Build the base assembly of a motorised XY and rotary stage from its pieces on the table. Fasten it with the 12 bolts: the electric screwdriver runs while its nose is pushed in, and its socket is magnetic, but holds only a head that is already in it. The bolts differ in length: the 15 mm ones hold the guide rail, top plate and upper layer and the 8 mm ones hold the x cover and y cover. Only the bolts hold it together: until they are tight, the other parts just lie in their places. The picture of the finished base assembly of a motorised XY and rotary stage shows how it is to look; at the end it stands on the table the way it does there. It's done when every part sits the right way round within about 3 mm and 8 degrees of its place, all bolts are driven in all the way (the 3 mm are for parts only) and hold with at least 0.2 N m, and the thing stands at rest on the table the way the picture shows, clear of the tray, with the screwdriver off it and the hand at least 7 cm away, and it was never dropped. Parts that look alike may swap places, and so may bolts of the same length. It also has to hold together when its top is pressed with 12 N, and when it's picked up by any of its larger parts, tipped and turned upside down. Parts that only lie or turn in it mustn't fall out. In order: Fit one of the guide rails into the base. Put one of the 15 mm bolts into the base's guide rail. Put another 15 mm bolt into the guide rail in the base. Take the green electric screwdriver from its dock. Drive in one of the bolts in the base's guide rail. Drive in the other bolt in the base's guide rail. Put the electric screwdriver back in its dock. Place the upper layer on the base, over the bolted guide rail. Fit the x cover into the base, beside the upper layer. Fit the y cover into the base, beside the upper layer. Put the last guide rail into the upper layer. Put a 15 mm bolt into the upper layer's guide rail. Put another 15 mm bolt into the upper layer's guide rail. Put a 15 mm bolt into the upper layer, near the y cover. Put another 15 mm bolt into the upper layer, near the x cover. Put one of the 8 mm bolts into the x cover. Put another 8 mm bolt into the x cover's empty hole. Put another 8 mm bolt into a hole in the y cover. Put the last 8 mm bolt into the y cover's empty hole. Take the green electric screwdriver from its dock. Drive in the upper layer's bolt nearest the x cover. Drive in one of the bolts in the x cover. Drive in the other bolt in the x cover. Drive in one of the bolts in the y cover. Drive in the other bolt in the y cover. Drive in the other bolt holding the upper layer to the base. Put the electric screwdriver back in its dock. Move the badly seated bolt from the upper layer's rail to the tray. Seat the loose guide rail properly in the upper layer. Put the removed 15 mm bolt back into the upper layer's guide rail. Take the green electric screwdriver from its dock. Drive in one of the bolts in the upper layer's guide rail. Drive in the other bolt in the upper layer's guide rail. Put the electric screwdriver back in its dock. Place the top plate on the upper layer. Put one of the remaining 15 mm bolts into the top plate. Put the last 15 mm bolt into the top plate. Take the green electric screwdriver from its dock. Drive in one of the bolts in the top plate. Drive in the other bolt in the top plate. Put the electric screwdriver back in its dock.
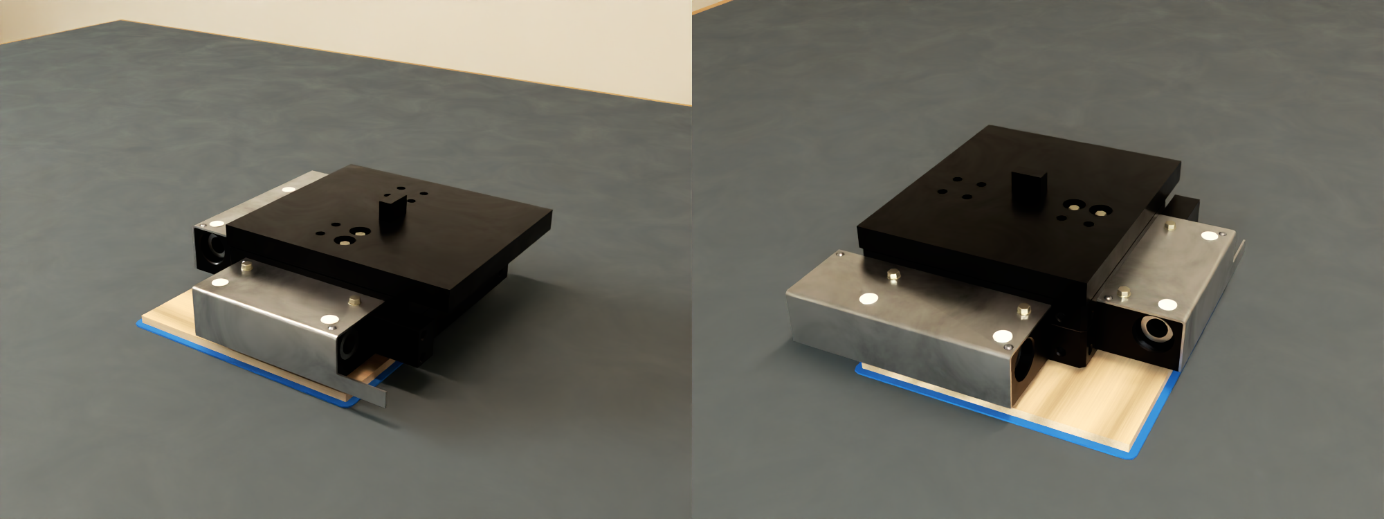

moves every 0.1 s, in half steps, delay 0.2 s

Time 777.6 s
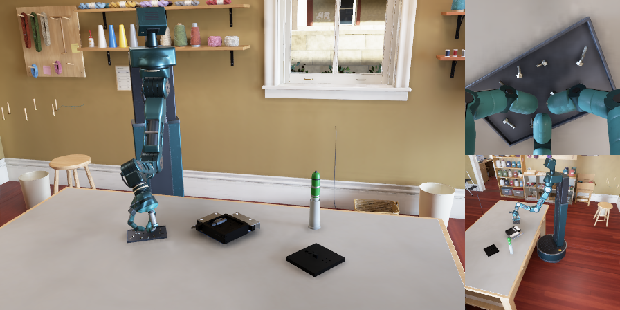C518 R414693624500600500432500574013t500485636i513507636m487507636e409650701

R500492500t500494500i506503500m494503500
R500494500t500493500i506504500m494504500
R500496500
hold
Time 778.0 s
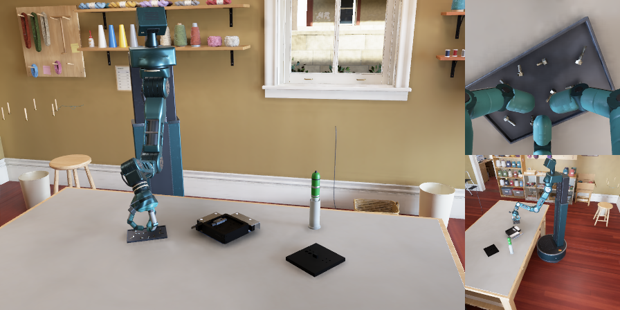C518 R414692624500600500432500574021t500481636i516509636m484509636e409650701

hold
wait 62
R498496499500504500500
R498490499503510499500
R496486499505516497500t500502500i499500500m501499500
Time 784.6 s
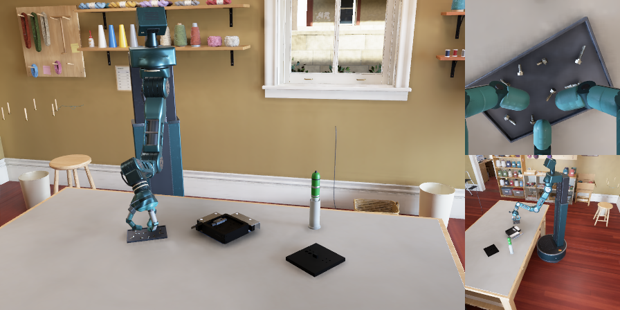C518 R414692624500600500432500574029t500477636i520512636m480512636e409650701

R494486498508526496500t500504498i496498498m504498498
R490490497510532495500t500507497i492496496m508496496
R490490497511536493500t500509495i488493492m512493492
R490492497511536493500t500509496i489494493m511494493
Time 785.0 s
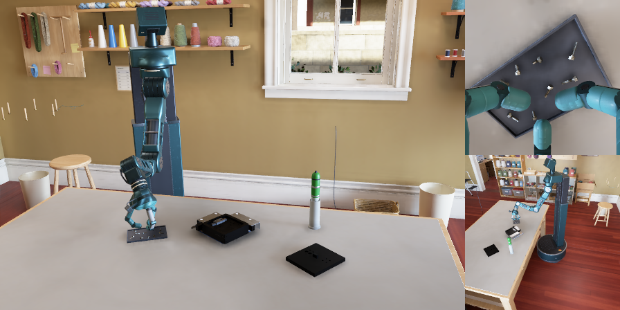C518 R413690624501600503441499581027t500479636i519511636m481511636e408650700

R490496497508536494500t500508496i490494494m510494494
R492508498508530496500t500495505i507504507m493504507
R496522501505520497500
R497526501503510499500
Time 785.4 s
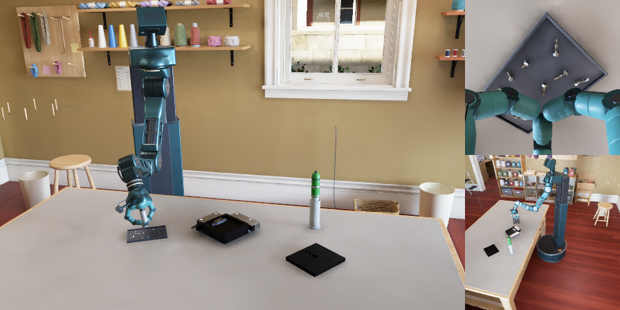C518 R411688623508599509463495593003t500489631i509505630m492505630e408648697

hold
R500504500500502500500
hold
hold
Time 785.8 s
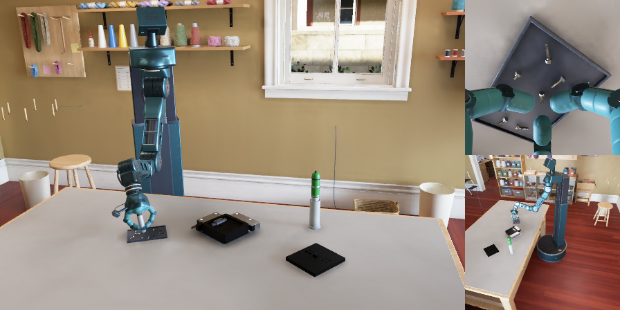C518 R411692623510599511472493596019t500482636i515509636m485509636e408649698

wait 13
R500502500t500505500i496498500m504498500
R500506500t500502499i498499499m502499499
R500510500t500504498i495497497m505497497
R500512500t500503498i496498497m504498497
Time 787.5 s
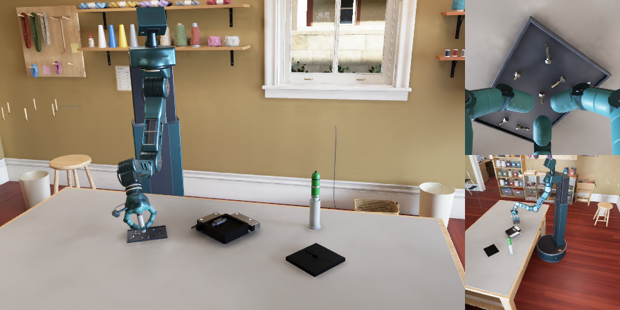C518 R411692623510599510473493596018t500483637i515509636m485509637e408649698

R500514500
R500514500
R500510500t500501500i499499500m501499500
Rt500501500
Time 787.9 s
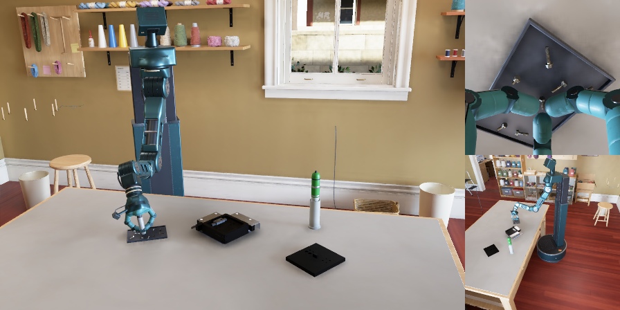C518 R411694623510599510473493596008t500487635i511506634m490506634e408649698

Rt500501500m501499500
Rt500498502i502501503m498501503
Rt500498502
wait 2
R500502500
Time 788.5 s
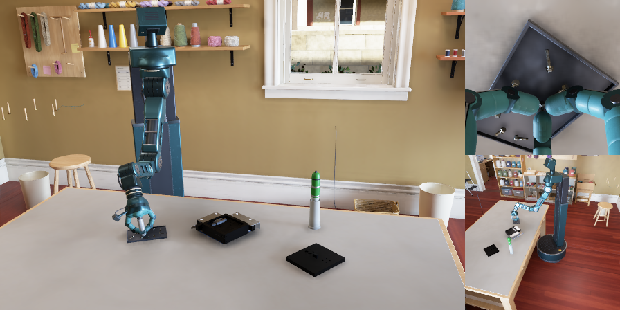C518 R411696623510599510473493596009t500487636i511506636m489506636e408649699

R500504500
R500504500
hold
R500504500t500501500i500500501m501499500
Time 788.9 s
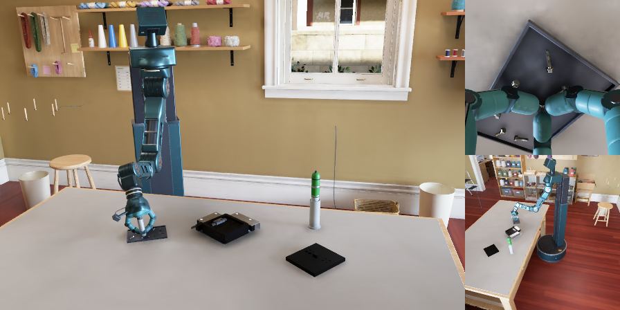C518 R411696623510599510473493596009t500487636i511506636m489507637e408649699

Rt500505500i496498501m504497500
hold
Rt500505500i495497500m504498501
Rt500499500i500500499m504498501
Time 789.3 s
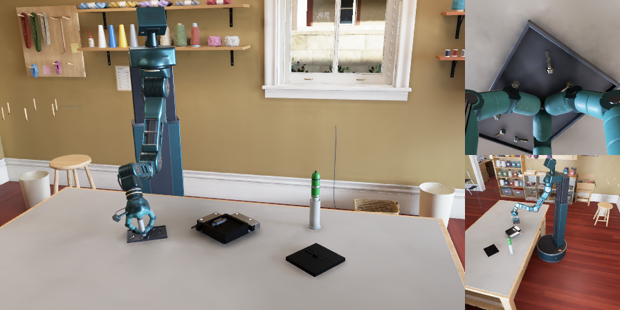C518 R411696623510599510473493596004t500489637i509505637m491505636e408649699

R499506502t500501499i498499498m500500501
Rt500503497i495497496m502499498
Rt500505497i494496496m502499498
hold
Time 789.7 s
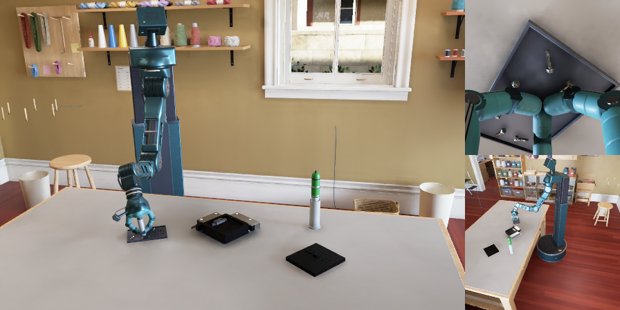C518 R411696623510599510473493596002t500490637i509505637m494503636e408649699

R500504500t500504498
hold
hold
hold
